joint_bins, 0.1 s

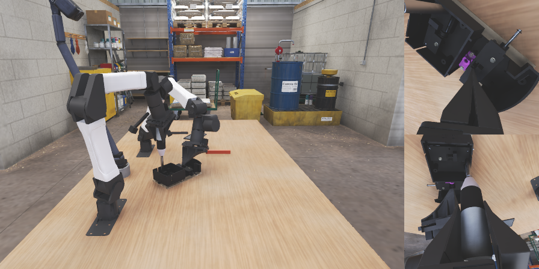R joints 59 -9 100 66 87 -2, 198 -55 183, 16 37 -91, -88 47 4, 36. L joints 41 26 89 56 66 20, 290 -7 62, -17 -39 -91, 35 83 -43, 0. Camera 368 -1014 498, 0 96 -30, 100 -1 -1

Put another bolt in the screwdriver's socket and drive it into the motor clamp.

128 128 128 127 128 128 88 128 128 128 128 128 128 0
